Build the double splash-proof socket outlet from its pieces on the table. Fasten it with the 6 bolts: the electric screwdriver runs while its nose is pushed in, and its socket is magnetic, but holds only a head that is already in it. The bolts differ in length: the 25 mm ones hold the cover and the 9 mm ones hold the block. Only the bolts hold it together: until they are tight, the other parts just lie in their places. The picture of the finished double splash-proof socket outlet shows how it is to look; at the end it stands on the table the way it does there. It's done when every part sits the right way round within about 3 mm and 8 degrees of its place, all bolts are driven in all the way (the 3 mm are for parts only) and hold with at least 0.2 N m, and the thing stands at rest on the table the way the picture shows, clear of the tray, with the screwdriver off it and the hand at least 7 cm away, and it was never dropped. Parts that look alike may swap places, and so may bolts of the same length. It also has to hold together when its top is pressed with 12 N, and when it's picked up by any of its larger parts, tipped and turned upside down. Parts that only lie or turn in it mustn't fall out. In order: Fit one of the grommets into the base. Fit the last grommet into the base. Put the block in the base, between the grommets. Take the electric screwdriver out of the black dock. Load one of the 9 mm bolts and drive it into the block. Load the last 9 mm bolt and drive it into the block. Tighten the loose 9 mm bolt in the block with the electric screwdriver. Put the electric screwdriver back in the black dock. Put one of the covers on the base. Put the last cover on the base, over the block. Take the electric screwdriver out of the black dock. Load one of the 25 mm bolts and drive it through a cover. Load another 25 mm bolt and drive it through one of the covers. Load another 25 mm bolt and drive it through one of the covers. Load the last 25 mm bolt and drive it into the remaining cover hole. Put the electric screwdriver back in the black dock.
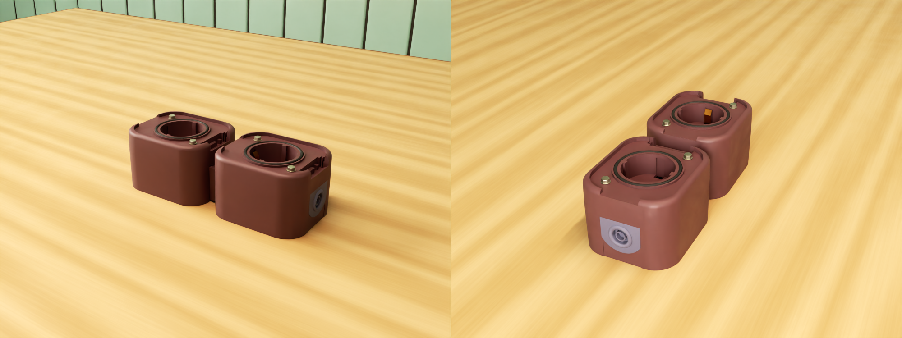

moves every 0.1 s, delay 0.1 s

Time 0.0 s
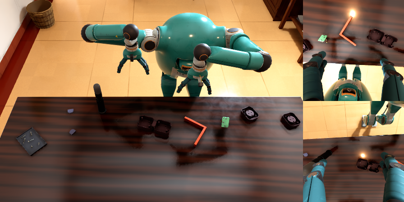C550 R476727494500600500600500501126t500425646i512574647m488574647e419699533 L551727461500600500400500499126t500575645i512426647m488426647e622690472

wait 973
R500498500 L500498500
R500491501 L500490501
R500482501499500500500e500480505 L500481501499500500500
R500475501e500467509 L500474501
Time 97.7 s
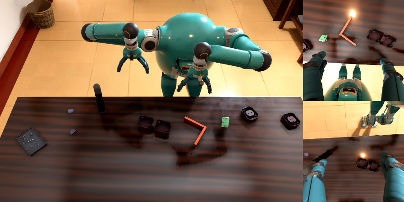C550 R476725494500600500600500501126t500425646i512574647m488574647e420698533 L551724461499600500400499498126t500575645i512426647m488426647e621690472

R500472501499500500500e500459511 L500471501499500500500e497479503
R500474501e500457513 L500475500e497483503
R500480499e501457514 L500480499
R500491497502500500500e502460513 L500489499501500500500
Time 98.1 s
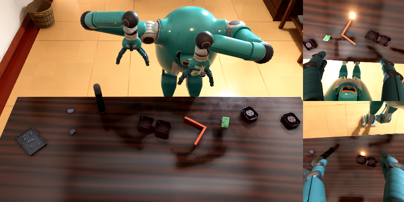C550 R476712495500600497600500501126t500425646i512574647m488574647e421683538 L551712461499600498400499498126t500575645i512426647m488426647e620680474

R500499498502500500500 L500499498e498501500
Re500487506 L500504499501500500500
hold
R498507498
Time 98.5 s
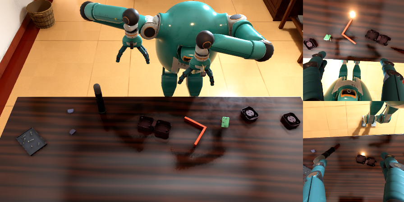C550 R476710495499600499600501501126t500425646i512574647m488574647e422672542 L551711461500600500400500498126t500575645i512426647m488426647e620678475

hold
hold
hold
hold
R500500499
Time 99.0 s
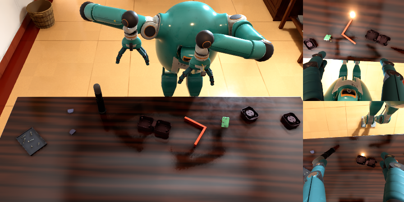C550 R476711494500600500600500501126t500425646i512574647m488574647e422673542 L551711461500600500400500498126t500575645i512426647m488426647e620678475

R501500498499500499500
R502501495497501499500
R502502490496502498500
R503502486495503498500
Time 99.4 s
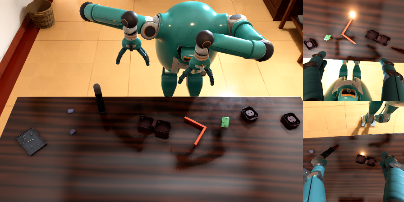C550 R476712493501600498600499500126t500425646i512574647m488574647e421673542 L551711461500600500400500498126t500575645i512426647m488426647e620678475

R504502482493503497500
R504502479490503496500
R504502475489504496500
R505501472488504496500
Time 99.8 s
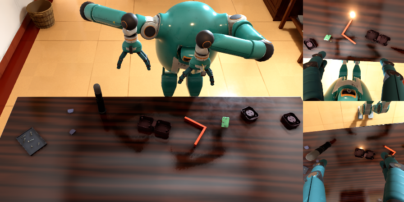C550 R478713485505599487600495496126t500425646i512574647m488574647e421673541 L551711461500600500400500498126t500575645i512426647m488426647e620678475

R506499468486504495500
R506498466484503494500
R505496463483503494500
R505494461482502494500e499503500
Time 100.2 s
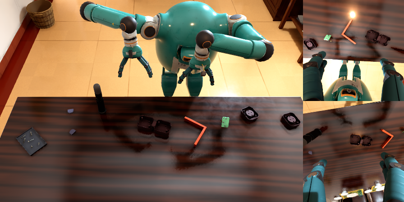C550 R480712471510594467599486492126t500425646i512574647m488574647e422673541 L551711461500600500400500498126t500575645i512426647m488426647e620677475

R505491461480501493500e498504500
R506487460479500493500e497506499
R507484461478499493500e499504499
R508484463478498494500
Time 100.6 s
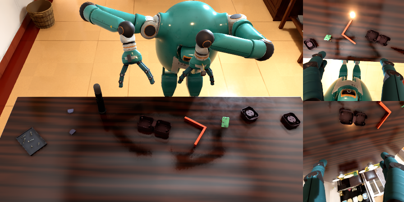C550 R482708453518579442597475496126t500425646i512574647m488574647e421673542 L551710461499600500400499499126t500575645i512426647m488426647e620677476

R510477465476495494500e498504499
R511478470477493494500e497509497
R513476475477491494500e497507498
R515475480477489495500e499504499
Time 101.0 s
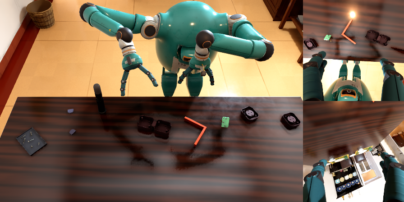C550 R486699438529554421594468512126t500425646i512574647m488574647e421674541 L551711461500600500400500498126t500575645i512426647m488426647e620677475

R518476486477487496500e499505499
R519478491477485497500
R518478495475482500500e497509496
R516480498474481504500e498510494
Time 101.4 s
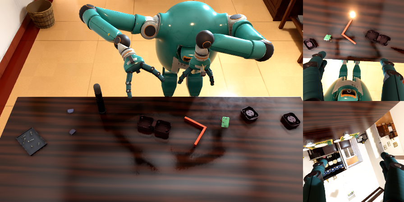C550 R494688431548524415587472541126t500425646i512574647m488574647e420677540 L551711461500600500400500498126t500575645i512426647m488426647e620678475

R516485500474481508500
R516491501473482511500e497517485 Le500499501
R517496504474481514500e496517482
R523490513468477518500e495513479 Le501495503
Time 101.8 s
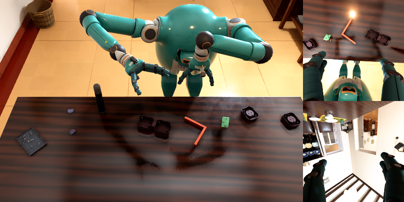C550 R501684431567501426574498567126t500425646i512574647m488574647e420683537 L551712461500600501400500498126t500575645i512426647m488426647e620679475

R531486524460470524500e495509476
R539489534451463531500e495508471
R544500542443455539500e497511464
R546513549437448545500e498513458
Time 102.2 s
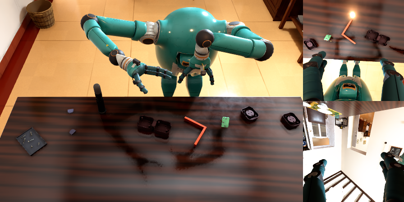C550 R506684433576497435564519574126t500425646i512574647m488574647e422685534 L551710461499600500400499499126t500575645i512426647m488426647e620677476

R542523555433443550500e500511455
R534540557433440554500e500511453
R519558552438441556500e501511453
R501570542446445555500e500509456
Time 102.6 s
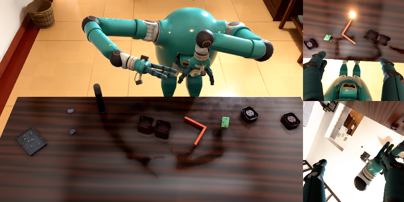C550 R518683444594504465523566571126t500425646i512574647m488574647e424685528 L551711461500600500400500498126t500575645i512426647m488426647e620678475

R484569526458455550500e499504463
R476550510474471538500e497496472 Le500503499
R477531504483480529500e495490479
R474524500487483528500e494488480
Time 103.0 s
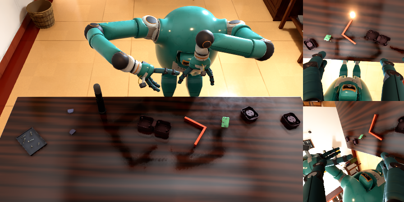C550 R515708457581558505442580512126t500425645i512574647m488574647e429687517 L551711461500600500400500498126t500575645i512426647m488426647e620677475

R471519496489485527500e494487481 Le500502500
R470515494490487525500e493488482
R470510493492490524500e492488483
R470505493493491522500e492488483
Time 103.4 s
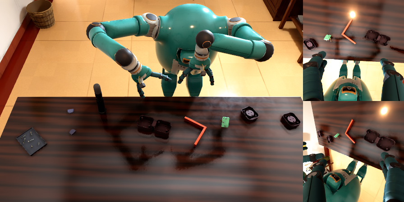C550 R502718456551586507416551483126t500425645i512574647m488574647e433683513 L551711461500600500400500498126t500575645i512426647m488426647e620677475

R472501492494492520500e491488484 Le499503500
R475499492495494518500e490489484
R477497493496496516500e489489485
R480496495497497514500e489489486
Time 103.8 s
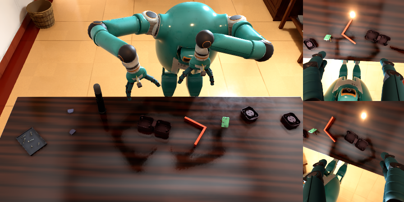C550 R488719453522598503407522470126t500425645i512574647m488574647e435680511 L551711461500600500400500498126t500575645i512426647m488426647e620678475

R484495496498497512500e488490486
R487495496499498510500e488491486 Le499503499
R490497497499499507500e486492487
R494498498499499504500e485494488
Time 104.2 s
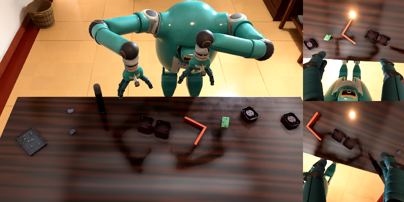C550 R480717451504600500406504465126t500425645i512574647m488574647e437677510 L551711461500600500400500499126t500575645i512426647m488426647e620677475

Re484494488
R500500500e485494488
Re484495488
Re484495488
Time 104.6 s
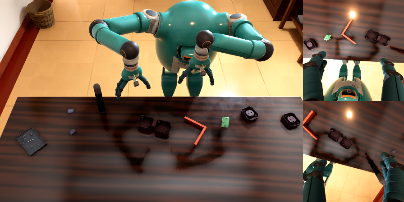C550 R478717450500600500407500464126t500425645i512574647m488574647e437677510 L551711461500600500400500498126t500575645i512426647m488426647e620678475

Re484495488
Re484495488
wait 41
R500500500500500501500
R499499500
R498498500500501501500
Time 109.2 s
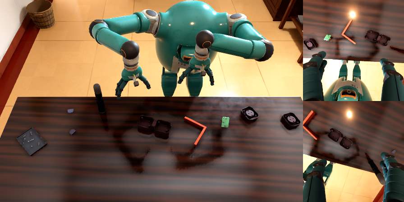C550 R478717450500600499406500465126t500425645i512574647m488574647e437677510 L551711461500600500400500498126t500575645i512426647m488426647e620678475

R496497500499501501500
R495496500499501502500e500494503
R494494500499501502500
R493493500499501503500e500492504
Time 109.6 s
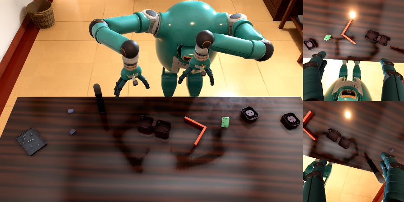C550 R477715450498600499406498466126t500425645i512574647m488574647e437676511 L551711461500600500400500498126t500575645i512426647m488426647e620677476

R491495500499501503500 Le500503498
R490492500498501503500e499490507
R488493501498502504500 Le500504499
R487484501497502503500e498483511
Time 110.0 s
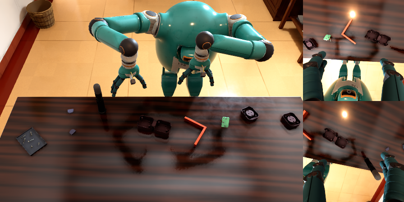C550 R473714450493600498406493467126t500425645i512574647m488574647e437674512 L551712461500600501400500498126t500575645i512426647m488426647e620678475

R485495503499502504500
R484489501498503504500e498489510
R483491502498503504500
R482487503497503503500e497491512
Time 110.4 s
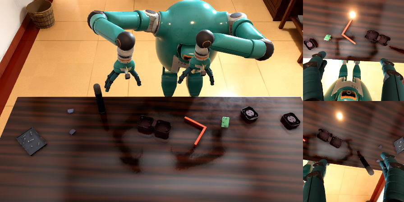C550 R466708451488599494405486471126t500425645i512574647m488574647e436668516 L551711461500600500400500498126t500575645i512426647m488426647e620677476

R480487505497504503500
R479488505498504503500e496491513
R478488505498505503500
R477489506497505502500e495492515
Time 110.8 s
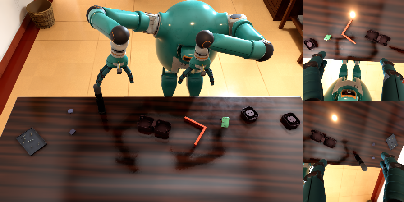C550 R458703453483598491405481477126t500425645i512574647m488574647e434665522 L551711461500600500400500498126t500575645i512426647m488426647e620677476

R476491507498505502500
R476490508498505501500e494496515 L500499500
R476492509498505501500e494496516
R476494509498505500500e493499516
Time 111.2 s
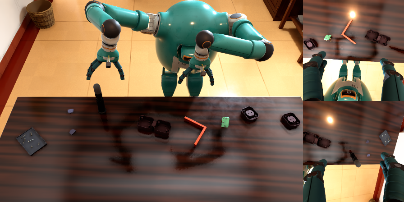C550 R447698456480597489404478485126t500425645i512574647m488574647e432662528 L551711461500600500400500498126t500575645i512426647m488426647e620677476

R476496509498505500500e493502515
R477497509498505499500e493503514
R478499510499504498500e492505513
R479502509499504497500e492505512
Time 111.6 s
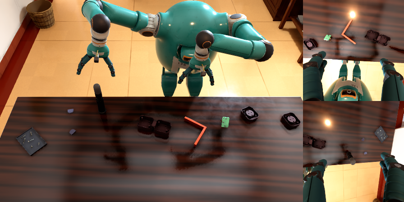C550 R437696460480597487403479493126t500425645i512574647m488574647e429663535 L551711461500600500400500498126t500575645i512426647m488426647e620678475

R480505508499504497500
R482507507500503497500e492509508
R484508506500503496500
R487509505500502496500e494509506
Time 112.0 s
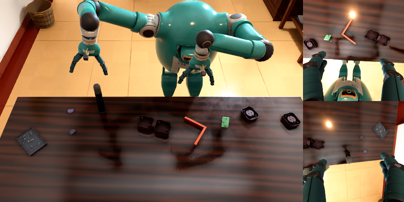C550 R428698464484598487401484499126t500425645i512574647m488574647e425667540 L551711461500600500400500498126t500575645i512426647m488426647e620678475

R489512504501501496500
R492512502501501495500e494511502
R494514500501500495500
R497515498501499495500
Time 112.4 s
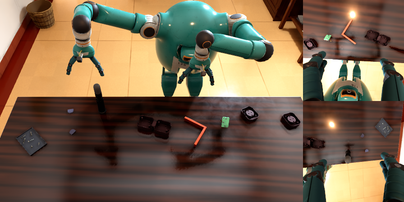C550 R424703465491599488400491501126t500425645i512574647m488574647e422672541 L551711461500600500400500498126t500575645i512426647m488426647e620678475

R500516497501499495500e496511496
R503514495501498495500e496513494
R505513493501497496500e497512491
R508513492502496496500e498510489
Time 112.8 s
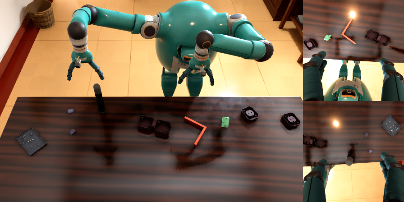C550 R423709464498599489400498499126t500425645i512574647m488574647e420677540 L551711461500600500400500498126t500575645i512426647m488426647e620678475

R510513491502495496500e499509488
R510510491501495497500e500506489
R512510491502496498500e501506488
R513508490502495498500e502504487
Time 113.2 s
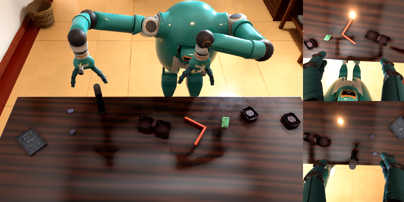C550 R427714460504600492400504492126t500425645i512574647m488574647e419680535 L551711461500600500400500498126t500575645i512426647m488426647e620678475

R513506490501495498500
R513505490501495499500e503501488
R514504491501495500500
R514501491501495500500e505497488
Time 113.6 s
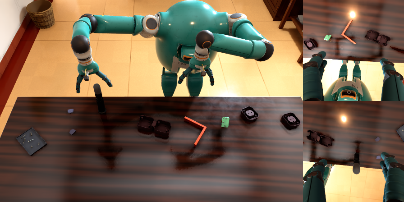C550 R433717456507600495401506485126t500425645i512574647m488574647e420682530 L551711461500600500400500498126t500575645i512426647m488426647e620677476

R514502492502495500500
R513499492501495500500e505496490
R512499493500495501500
R511498494500495501500e505494492
